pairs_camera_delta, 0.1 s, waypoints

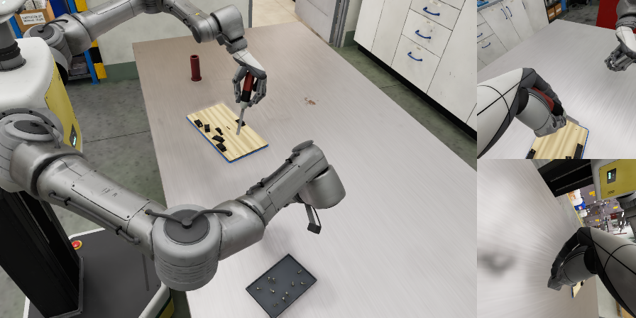R 100 113 961, 13 25 96, -98 -14 17, 0, tips 19 44 122, 20 56 123, 7 48 69, -11 46 61. L 21 -179 1072, -24 88 40, -96 -27 2, 19, tips 16 -32 133, 20 -68 135, 5 -66 133, -11 -46 60. Base. Camera 794, 0 -74 -67

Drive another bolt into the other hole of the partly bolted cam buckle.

R: position x=-7 y=-8 z=+25 rotation rx=+5.3 ry=+4.5 rz=+2.5 thumb thumb_x=-2 thumb_y=+4 thumb_z=-2 index index_x=+0 index_y=-4 index_z=-2 ring ring_x=+0 ring_y=+0 ring_z=+0 | L: position x=+20 y=+12 z=-14 rotation rx=-2.5 ry=-2.6 rz=-0.9 grip=-14 thumb thumb_x=-4 thumb_y=-43 thumb_z=-22 index index_x=+2 index_y=+27 index_z=-12 middle middle_x=+1 middle_y=+16 middle_z=-8 ring ring_x=+0 ring_y=+1 ring_z=+1 | base forward=+0 left=-1 turn_left=+0.0
